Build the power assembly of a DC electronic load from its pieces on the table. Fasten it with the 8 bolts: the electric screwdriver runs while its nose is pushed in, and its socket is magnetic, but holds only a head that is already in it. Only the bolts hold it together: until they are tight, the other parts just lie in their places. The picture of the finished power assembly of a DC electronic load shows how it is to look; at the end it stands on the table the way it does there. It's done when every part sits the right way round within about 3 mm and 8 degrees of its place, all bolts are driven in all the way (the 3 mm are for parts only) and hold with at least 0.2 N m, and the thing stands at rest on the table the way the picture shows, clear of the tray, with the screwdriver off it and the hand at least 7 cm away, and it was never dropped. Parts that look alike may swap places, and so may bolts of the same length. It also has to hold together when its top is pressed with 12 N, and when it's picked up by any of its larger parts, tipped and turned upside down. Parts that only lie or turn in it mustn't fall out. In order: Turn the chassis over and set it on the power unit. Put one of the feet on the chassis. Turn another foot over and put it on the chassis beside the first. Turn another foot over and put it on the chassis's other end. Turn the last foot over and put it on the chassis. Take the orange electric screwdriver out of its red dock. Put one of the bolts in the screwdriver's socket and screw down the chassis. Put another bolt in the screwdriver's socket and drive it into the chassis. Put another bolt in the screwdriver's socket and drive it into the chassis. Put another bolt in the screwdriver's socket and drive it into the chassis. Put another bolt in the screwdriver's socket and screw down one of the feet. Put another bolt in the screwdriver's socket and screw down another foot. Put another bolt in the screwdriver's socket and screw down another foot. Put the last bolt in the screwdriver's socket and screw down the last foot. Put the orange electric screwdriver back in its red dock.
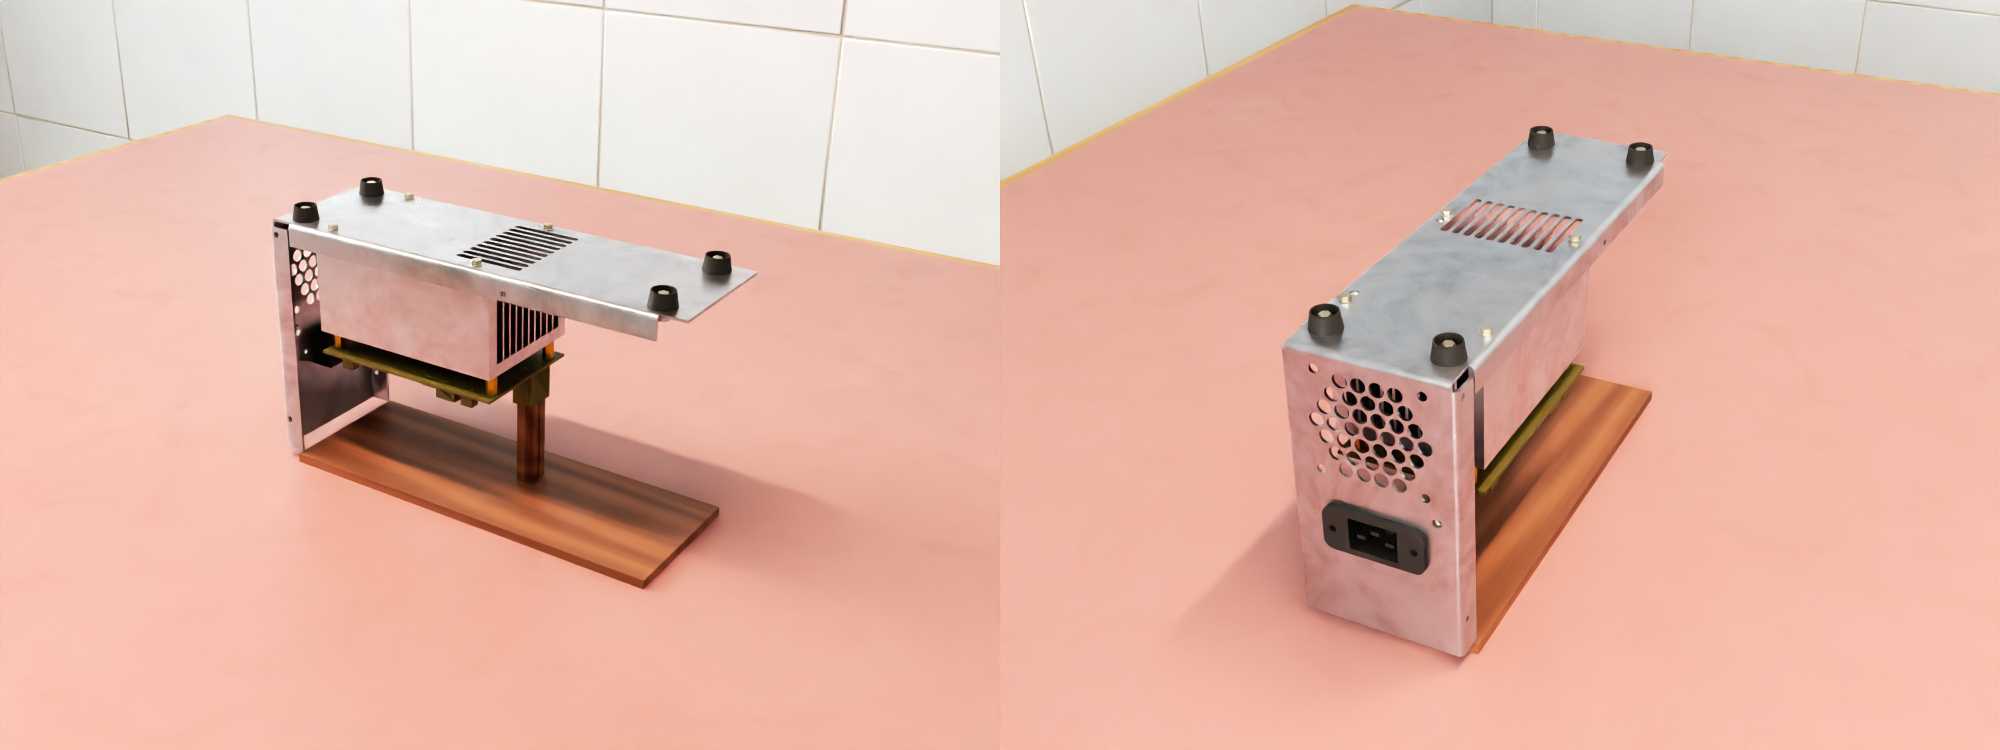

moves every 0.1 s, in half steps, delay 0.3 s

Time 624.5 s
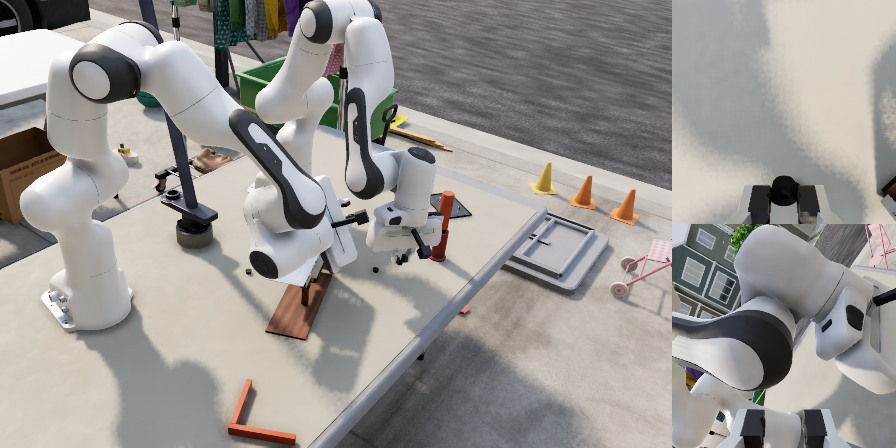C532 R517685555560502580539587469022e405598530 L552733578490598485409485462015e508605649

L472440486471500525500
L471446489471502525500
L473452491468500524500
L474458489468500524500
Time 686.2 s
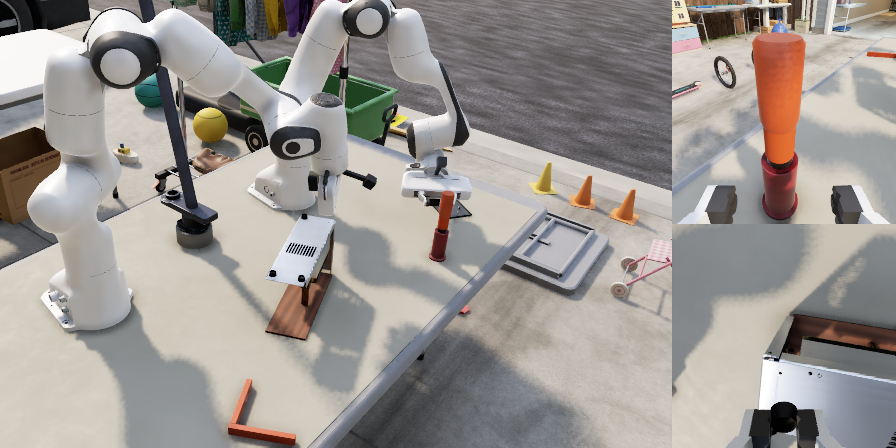C532 R508700583508599510489511401014e403597544 L584723629502518402400501498056e528607682

R498522501500500500500
hold
hold
hold
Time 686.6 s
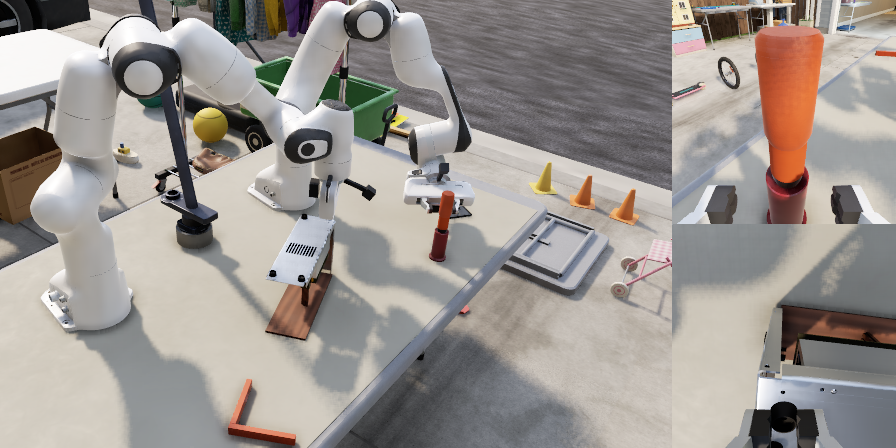C532 R507709585499600499489499401014e411600545 L585725624504518402400501497056e529608680

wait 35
R500502500
R500506500
R498508501
R500508503
R501506502
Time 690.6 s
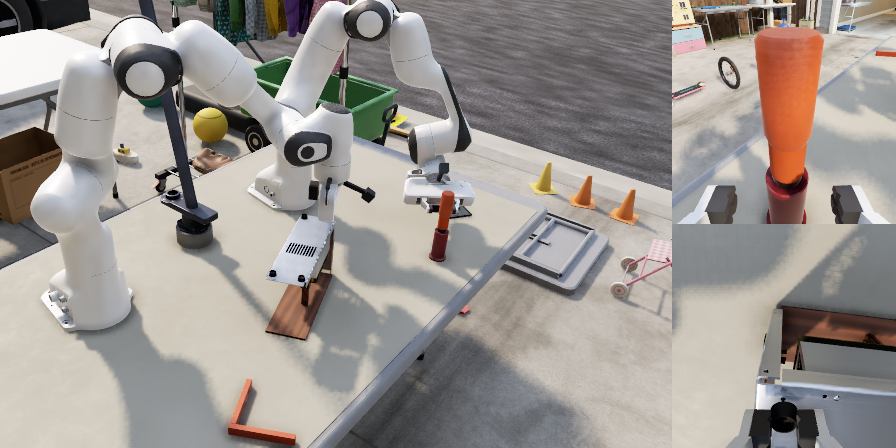C532 R507710585500600499489499401014e411601545 L585724624504518402400501497056e529608680

hold
R500502500
R500502500499500498514
R500502500500500500512
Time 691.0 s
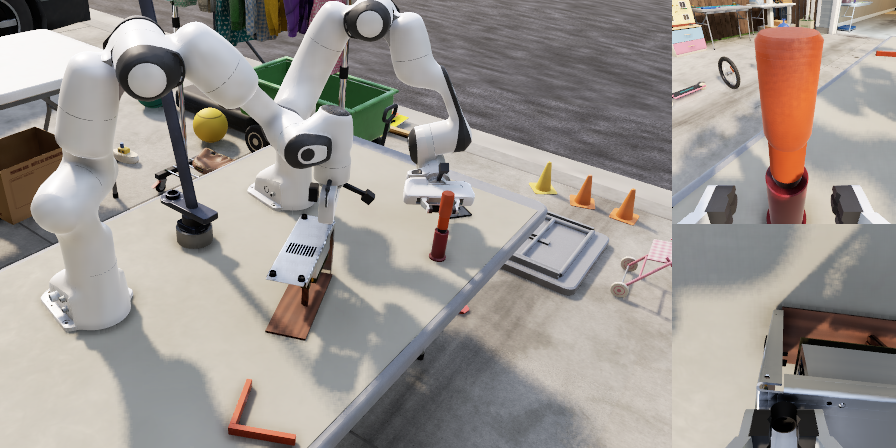C532 R507712586500600499489499401014e412601545 L585724624504518402400501497056e529608680

R500502500500500500500
R500500500
hold
R500486500
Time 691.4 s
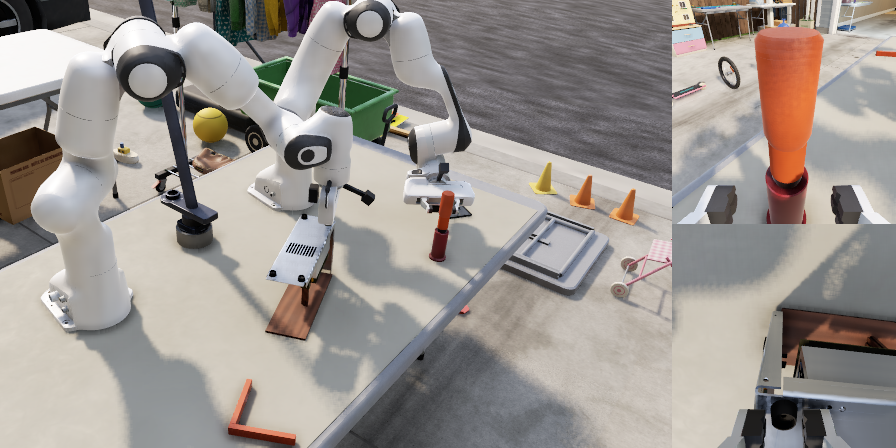C532 R507712586500600499489499401028e412601545 L585724624504518402400501497056e529608680

R502468499500500500534
R502444493
R502428486
R503414478
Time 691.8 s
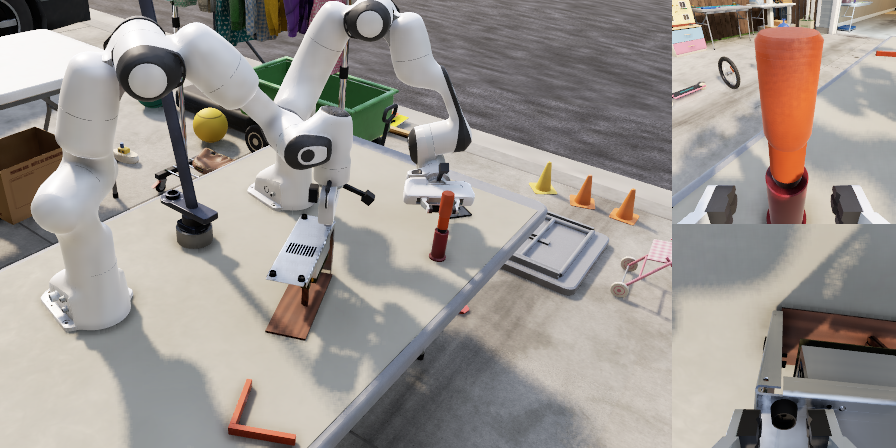C532 R506712586500600499489499401026e412601545 L585724624504518402400501497056e529608680

R503408470
R504404466
R506404462
R506404462
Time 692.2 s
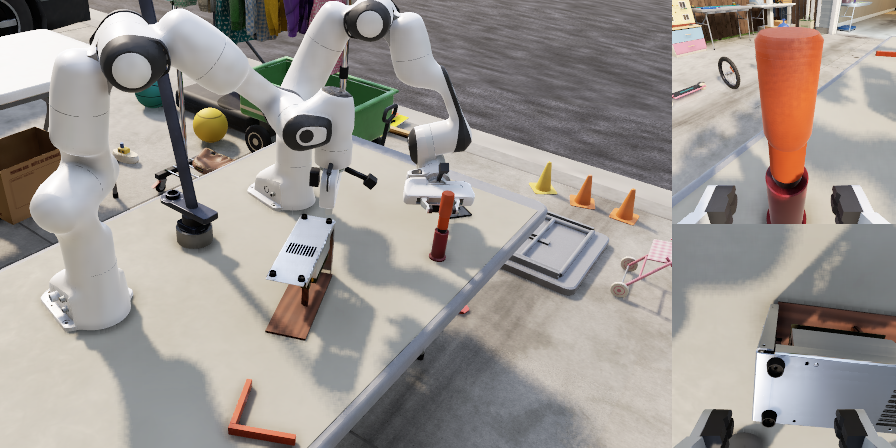C532 R507698583500600499489499401060e404597545 L585724624504518402400501497056e529608680

R506404462
R506404462
R505406464
R504410466
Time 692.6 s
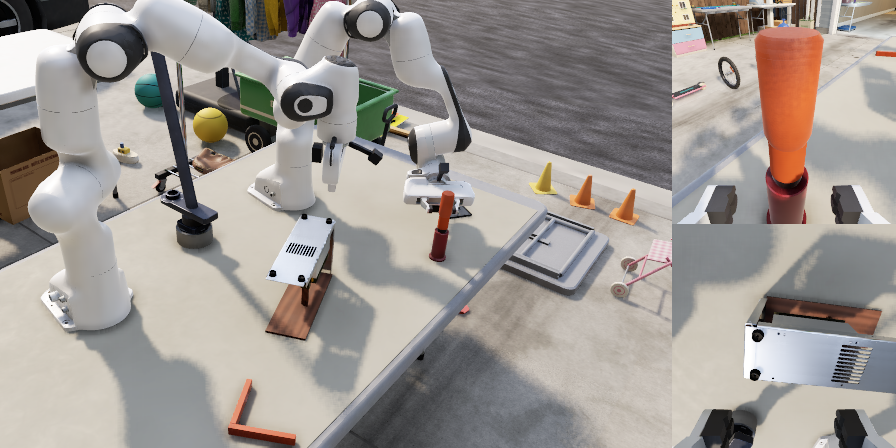C532 R508678576500600499489499401060e395594545 L585724624504518402400501497056e529608680

R506412465
R504426469
R503446478
R501470489
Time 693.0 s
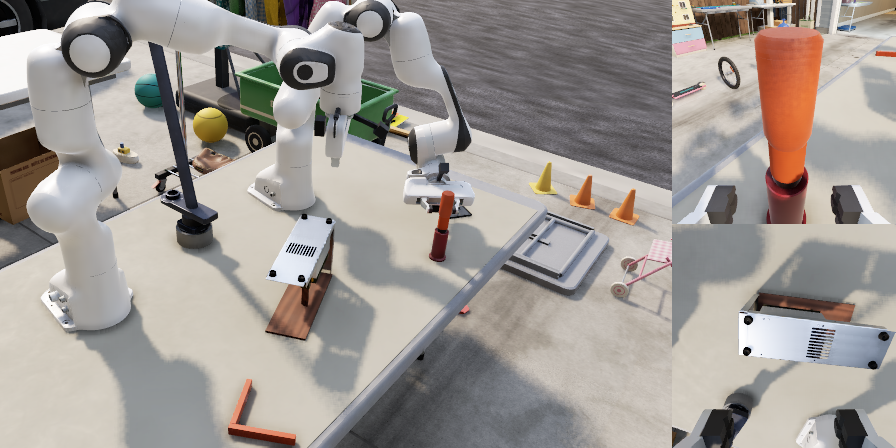C532 R509658569501600499489499401060e391593545 L585724624504518402400501497056e529608680

hold
R500498500
hold
hold
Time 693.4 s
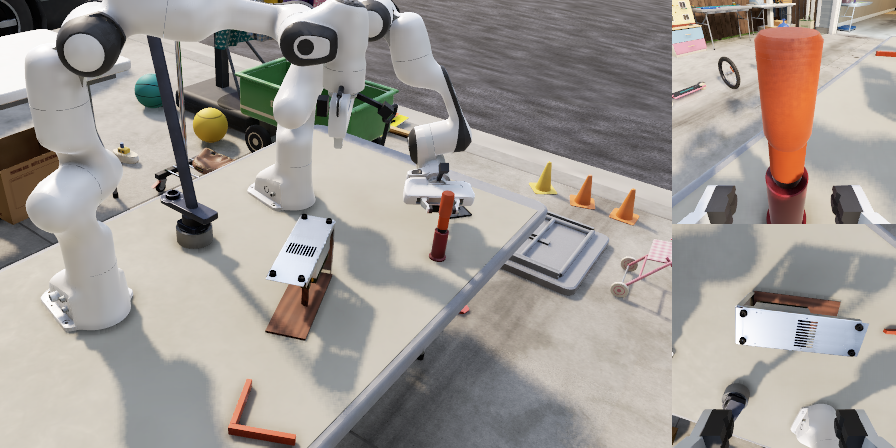C532 R509646564500600499489499401060e390593544 L585724624504518402400501497056e529608680

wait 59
L499502496
L497504482
L496506468
L497506460
L498508461
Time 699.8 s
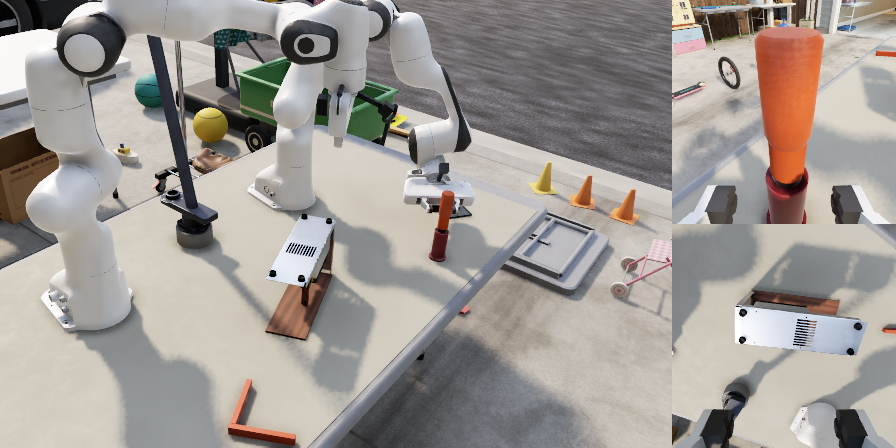C532 R509646564500600499489499401060e390593544 L585725624504518402400501496056e529608680

L499506466
L499504473
L501500484
hold
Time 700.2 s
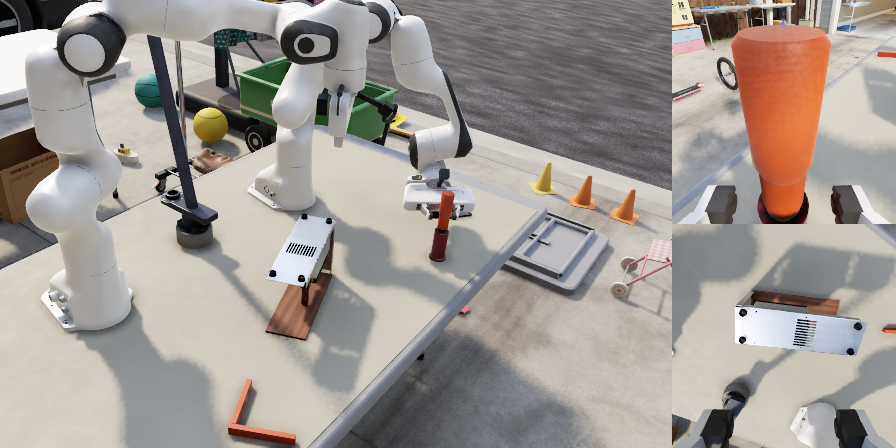C532 R509646564500600499489499401060e390593544 L584726616503518402400501497056e530609677

hold
L500500500500500500460
L500500500500500500460
L500500500500500500460
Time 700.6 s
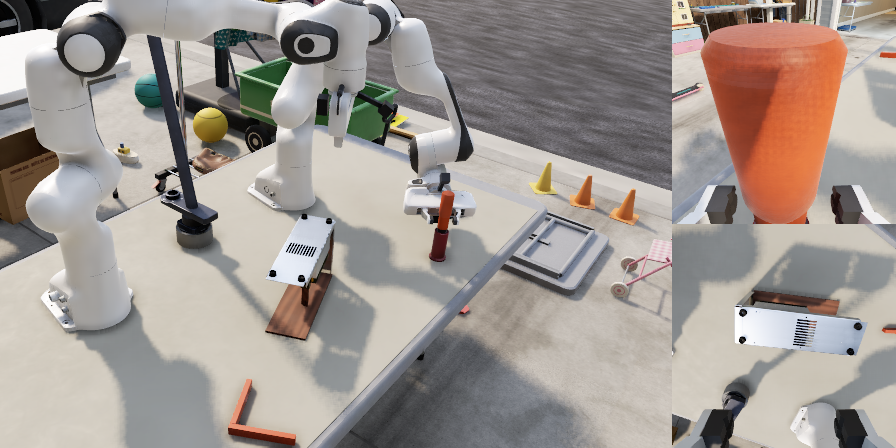C532 R509646564500600499489499401060e390593544 L584726613504518402400501497056e530609675

L500500500500500500460
L500500500500500500468
hold
hold
